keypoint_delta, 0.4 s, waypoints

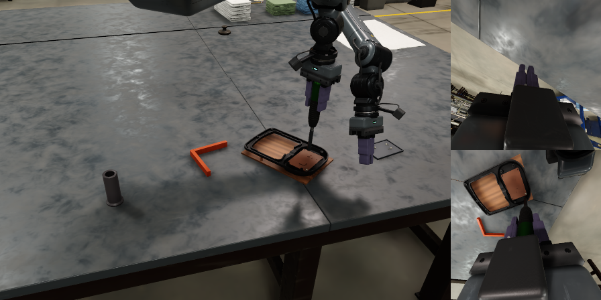R 249 510 981, 0 100 0, 65 0 -76, 31. L 400 660 928, 4 90 -43, 78 23 58, 6. Base. Camera 758, 0 56 83, 100 0 0

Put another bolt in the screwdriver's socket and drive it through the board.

R500499500520500478480501524 L533515538499514553511514530
